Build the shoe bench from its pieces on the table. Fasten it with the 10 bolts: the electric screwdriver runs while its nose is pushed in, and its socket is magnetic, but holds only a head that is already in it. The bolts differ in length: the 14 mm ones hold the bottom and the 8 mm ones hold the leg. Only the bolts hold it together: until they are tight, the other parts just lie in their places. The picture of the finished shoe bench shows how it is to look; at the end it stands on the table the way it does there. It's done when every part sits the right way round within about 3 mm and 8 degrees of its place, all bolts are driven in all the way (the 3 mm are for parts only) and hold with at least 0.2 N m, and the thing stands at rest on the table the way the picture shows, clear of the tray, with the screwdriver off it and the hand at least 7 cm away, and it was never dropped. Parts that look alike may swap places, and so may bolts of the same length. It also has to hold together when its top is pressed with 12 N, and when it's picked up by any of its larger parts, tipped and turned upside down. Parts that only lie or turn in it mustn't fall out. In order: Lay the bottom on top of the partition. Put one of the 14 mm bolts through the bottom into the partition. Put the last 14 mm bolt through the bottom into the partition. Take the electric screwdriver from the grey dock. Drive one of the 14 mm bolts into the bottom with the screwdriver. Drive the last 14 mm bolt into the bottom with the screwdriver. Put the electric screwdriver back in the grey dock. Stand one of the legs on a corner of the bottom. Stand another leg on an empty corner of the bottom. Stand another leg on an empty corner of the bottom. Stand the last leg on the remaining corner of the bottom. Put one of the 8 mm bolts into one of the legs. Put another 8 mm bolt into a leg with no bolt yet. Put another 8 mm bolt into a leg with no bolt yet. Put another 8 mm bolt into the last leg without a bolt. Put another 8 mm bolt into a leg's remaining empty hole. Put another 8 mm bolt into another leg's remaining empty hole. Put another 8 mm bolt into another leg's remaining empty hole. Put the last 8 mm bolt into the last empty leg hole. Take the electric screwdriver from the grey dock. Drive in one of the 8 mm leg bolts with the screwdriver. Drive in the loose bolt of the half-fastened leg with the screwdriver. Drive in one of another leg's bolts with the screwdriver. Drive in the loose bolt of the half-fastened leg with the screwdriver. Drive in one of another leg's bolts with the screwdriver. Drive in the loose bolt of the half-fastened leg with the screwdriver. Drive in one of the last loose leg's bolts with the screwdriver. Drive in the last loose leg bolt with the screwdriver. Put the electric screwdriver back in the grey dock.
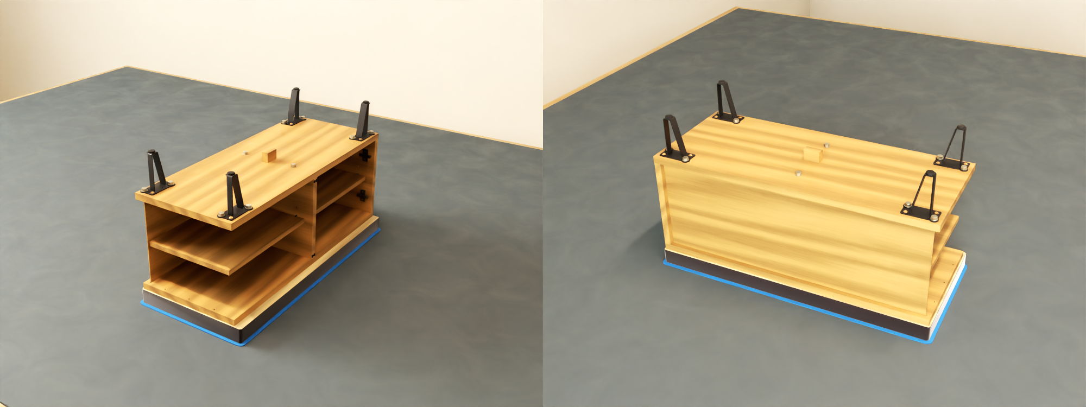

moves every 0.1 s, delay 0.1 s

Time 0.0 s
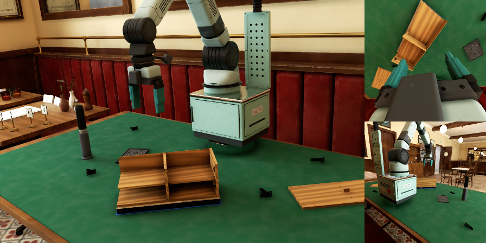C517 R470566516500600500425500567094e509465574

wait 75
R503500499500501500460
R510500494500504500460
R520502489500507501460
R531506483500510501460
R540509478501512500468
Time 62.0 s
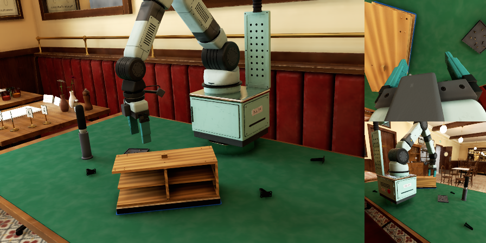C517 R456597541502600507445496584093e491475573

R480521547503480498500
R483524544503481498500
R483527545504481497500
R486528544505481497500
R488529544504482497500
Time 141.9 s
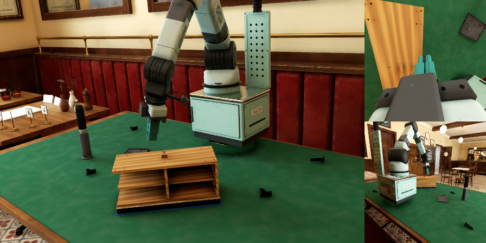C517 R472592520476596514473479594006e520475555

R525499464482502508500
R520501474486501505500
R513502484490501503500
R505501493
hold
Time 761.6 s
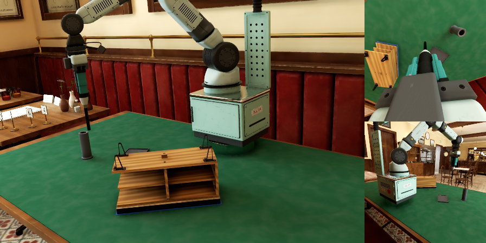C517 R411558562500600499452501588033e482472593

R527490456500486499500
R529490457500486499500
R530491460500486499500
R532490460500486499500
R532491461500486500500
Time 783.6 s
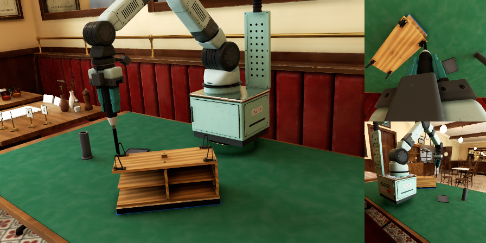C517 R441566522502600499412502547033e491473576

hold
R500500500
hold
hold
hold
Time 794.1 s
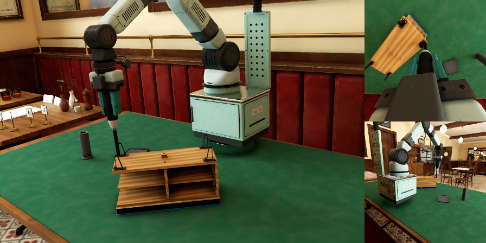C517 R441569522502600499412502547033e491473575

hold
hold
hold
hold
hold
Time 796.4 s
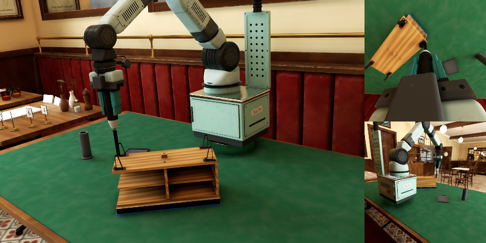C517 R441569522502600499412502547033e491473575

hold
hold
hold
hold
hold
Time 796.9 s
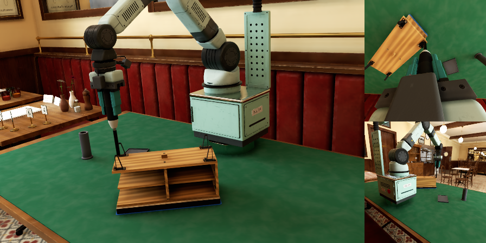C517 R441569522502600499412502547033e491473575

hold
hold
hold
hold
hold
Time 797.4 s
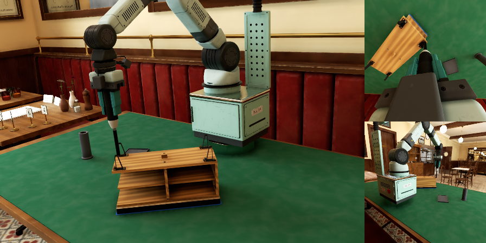C517 R441569522502600499412502547033e491473575

hold
hold
R500504501
R500497501
R500487501
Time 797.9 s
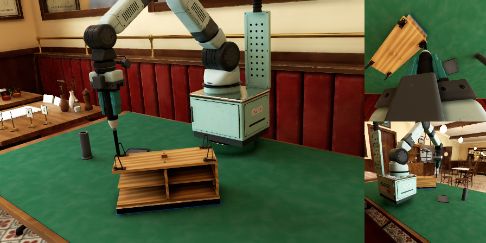C517 R441568522502600499412502547033e491473575

R500474497
R500460490
R504464475
R510476460501500499500
R514488451
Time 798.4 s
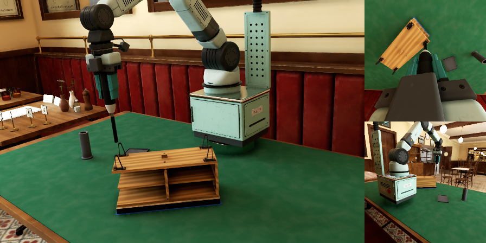C517 R444553512502600500412502547033e493473572

R516495448
R516509454500500501500
R515522462500500502500
R510527476
R503524491
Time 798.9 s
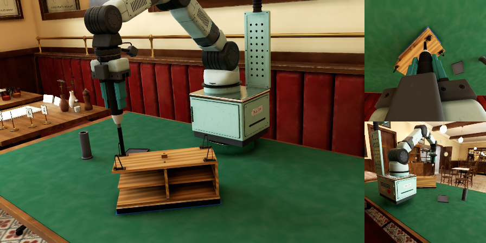C517 R452560491501600501412500547033e494484558

R500515499
R500506500
hold
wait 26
R499500503
R497502506
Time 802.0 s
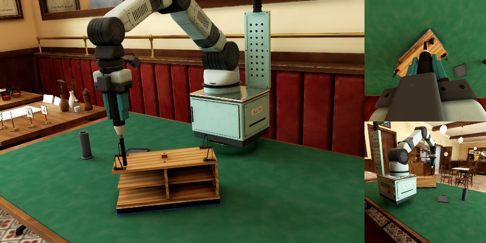C517 R452564490501600500412500547033e494485557

R496504507
R497505505
R498504503
R499502501
hold
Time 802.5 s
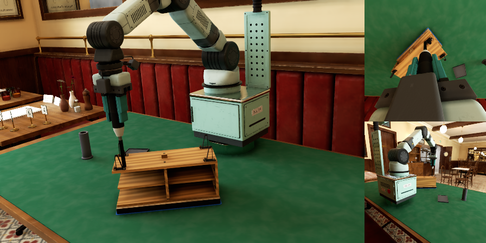C517 R451566493501600500412500547033e493485558

R500501500
hold
R500502500500500500500
hold
hold
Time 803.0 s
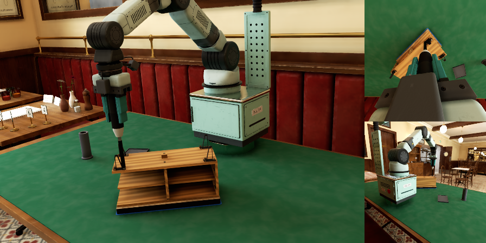C517 R451566493500600501412500547033e493485558

hold
hold
hold
hold
hold
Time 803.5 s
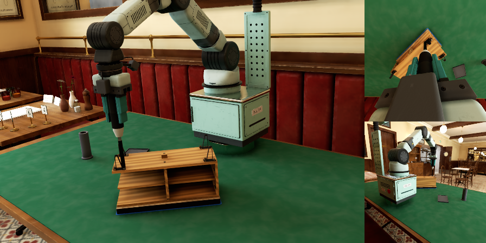C517 R451566493500600501412500547033e493485558

hold
hold
R500501501
R500500502
R501500502
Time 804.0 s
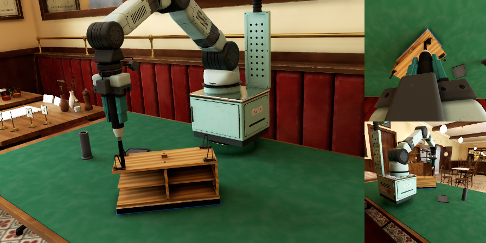C517 R451566493500600500412500547033e493484559

R502499501
R502499499
R501500498
R500499498
R499499498
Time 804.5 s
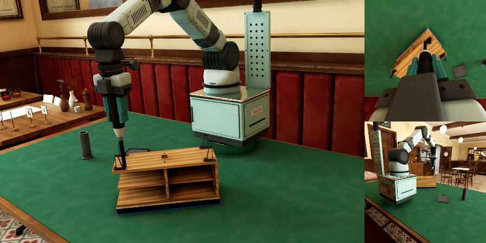C517 R451566493500600501412500547033e493484558

R499500498
R498500499
R498500500
R497500500
R498500501
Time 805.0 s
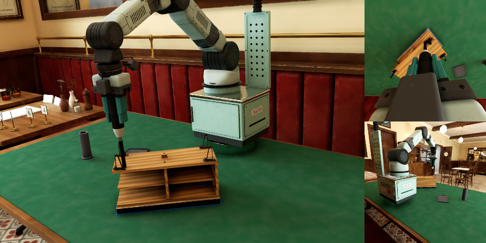C517 R451566492501600501412501547033e493485558

R499499502
R500499502
R500499502
R501500501
R501500501
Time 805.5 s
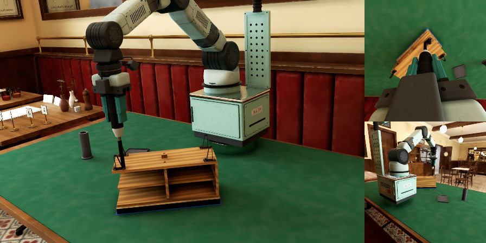C517 R450566493501600500412501547033e493484559

hold
R500499499
hold
R500500499
hold
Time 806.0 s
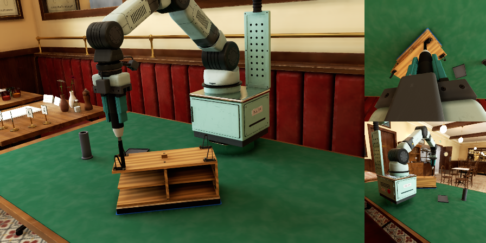C517 R451566493500600500412500547033e493485558

hold
hold
hold
hold
hold
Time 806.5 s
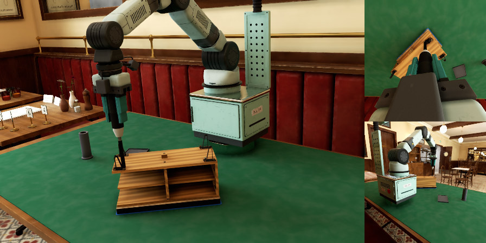C517 R451566493500600500412500547033e493485558

hold
hold
R500500500
R501502501
R501504501
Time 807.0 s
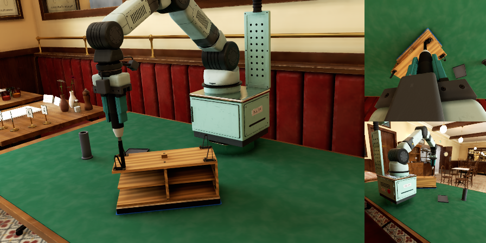C517 R451566493500600500412500547033e493484558

R500505501
hold
R500504501
R500505501
hold
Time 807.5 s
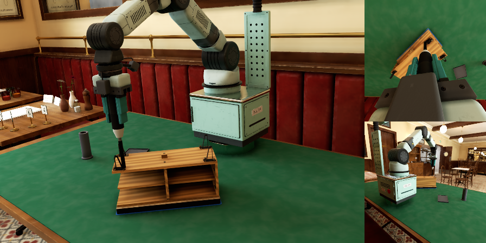C517 R451567493500600499412501547033e493484559

R501505502
hold
R501505502
hold
R501505502
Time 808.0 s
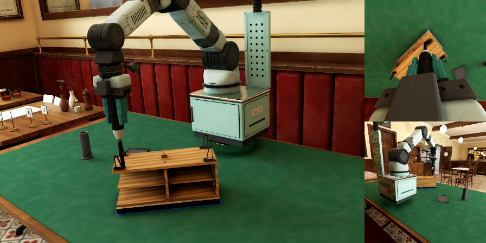C517 R451568492500600499412501547033e493484559

hold
hold
hold
hold
hold
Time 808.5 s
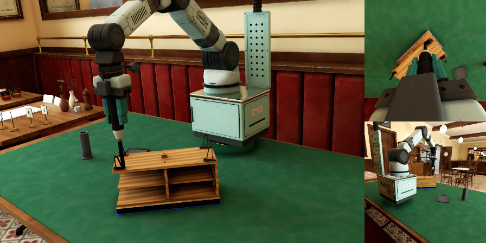C517 R451568492500600499412500547033e493484559

hold
hold
hold
R500505502
R500506503
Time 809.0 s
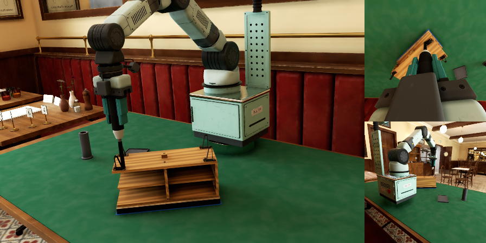C517 R451568492500600499412500547033e493484559

hold
hold
hold
hold
R501506502
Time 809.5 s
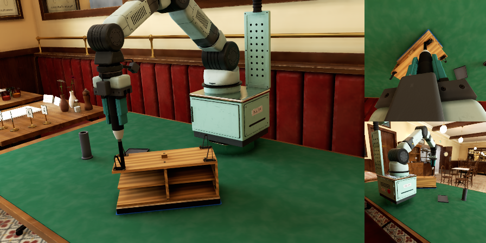C517 R451568493500600498412501547033e493484559

hold
hold
hold
hold
hold
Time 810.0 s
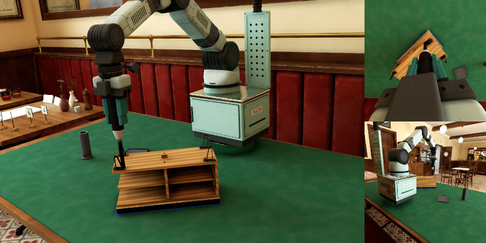C517 R451568492500600498412501547033e493484559

hold
hold
hold
hold
hold
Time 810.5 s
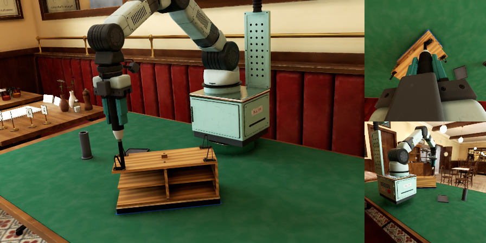C517 R451568492500600498412501547033e493484559

hold
hold
hold
hold
hold
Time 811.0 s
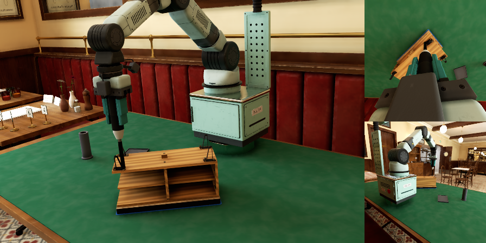C517 R451568492500600498412501547033e493484559

hold
hold
hold
hold
hold
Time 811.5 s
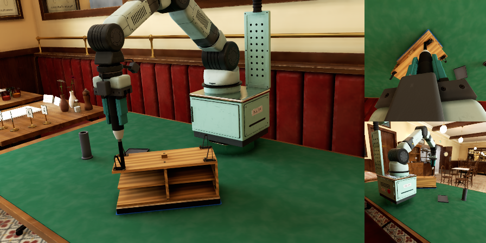C517 R451568492500600498412501547033e493484559

hold
hold
hold
hold
hold
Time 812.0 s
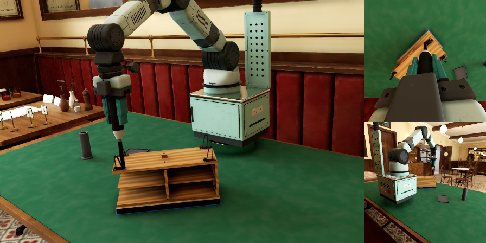C517 R451568492500600498412501547033e493484559

R501505503
hold
hold
hold
hold
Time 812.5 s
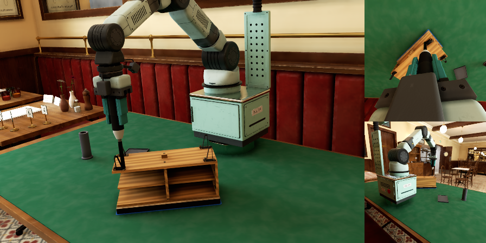C517 R451568493500600498412501547033e493484559

Re503503494
hold
hold
hold
R501504502
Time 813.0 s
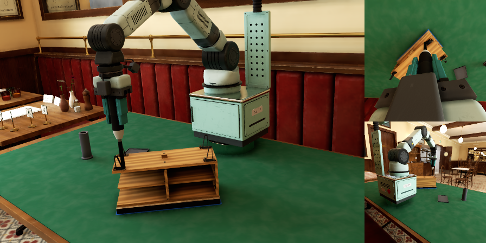C517 R451568493500600498412501547033e494484558

R500503502
R500502502
R500501502
hold
R501501502
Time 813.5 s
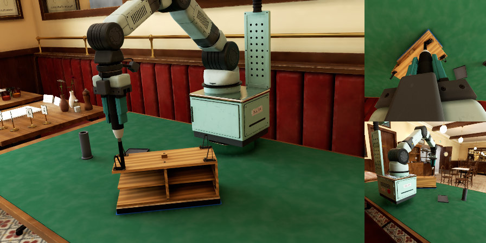C517 R451567492500600499412501547033e494484558

R501501503
R501501504
hold
R500501503
R499501503
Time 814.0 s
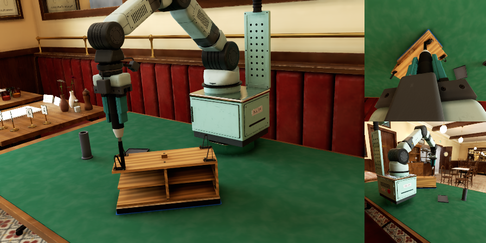C517 R451567493500600498412501547033e494484559

R498501502
R498501501
R499500500
R500500500
R501500500
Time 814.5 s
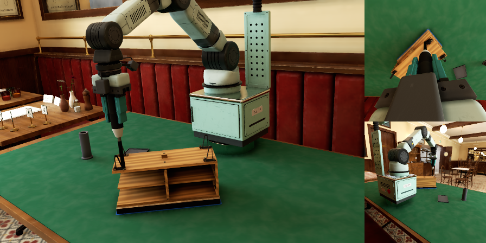C517 R450566493501600499412501547033e494485558

R501500500
R502500500
R502499501
R502499501
R502500502
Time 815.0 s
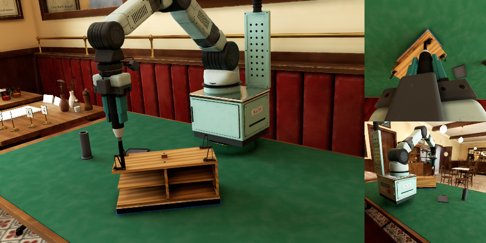C517 R451566493500600500412500547033e494484558

R501500502
R500500502
R499500502
R499500501
R499500499
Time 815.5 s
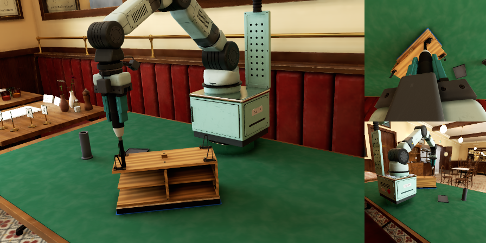C517 R451566493500600500412500547033e494484558

hold
R500499499
hold
hold
hold
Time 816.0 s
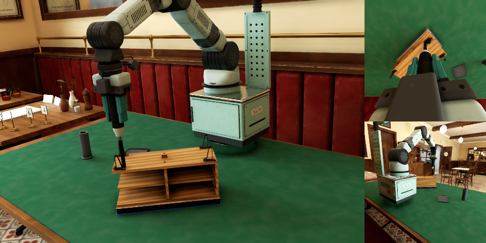C517 R451566493500600500412500547033e494484558

hold
hold
hold
hold
hold
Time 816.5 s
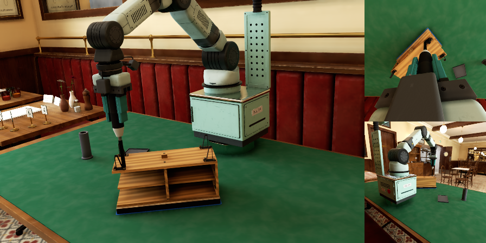C517 R451566493500600500412500547033e494484558

hold
R500501500
R500503500
R500506500
R500506501
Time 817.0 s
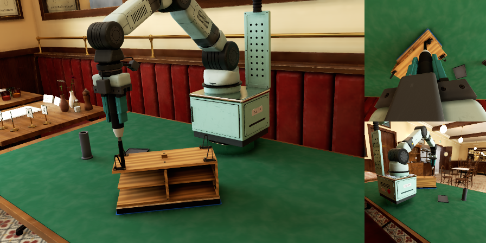C517 R451567493500600499412500547033e494484558

hold
R500504502
R500505502
R500506502
hold
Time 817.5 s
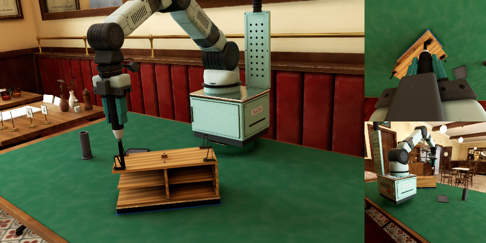C517 R451568492500600499412501547033e494484558

hold
R500505502
R500506502
hold
hold
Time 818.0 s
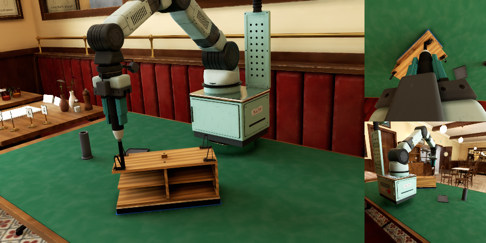C517 R451568492500600499412501547033e494485558

hold
hold
hold
hold
hold
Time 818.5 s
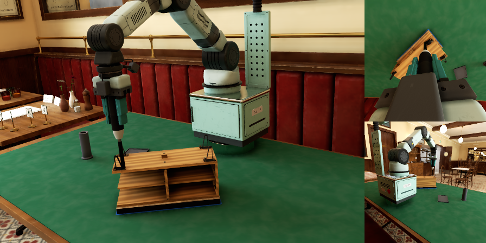C517 R451568492500600499412501547033e494485558

hold
hold
hold
R501504502
R501502502
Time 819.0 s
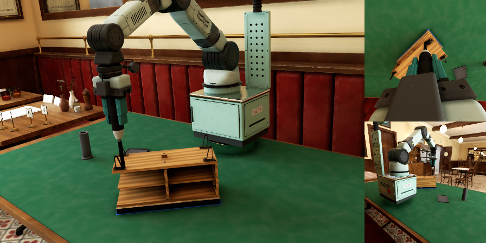C517 R451568492500600499412501547033e494484558

R500502502
R500502502
R500501502
hold
R500501503
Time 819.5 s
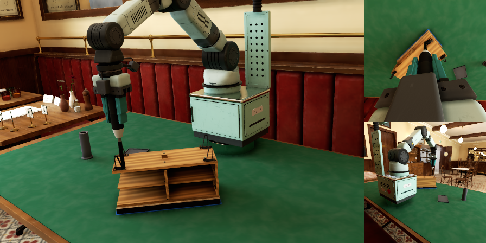C517 R451567492500600499412501547033e494484558

R500501504
R500501504
R501501503
R502501502
R502501501
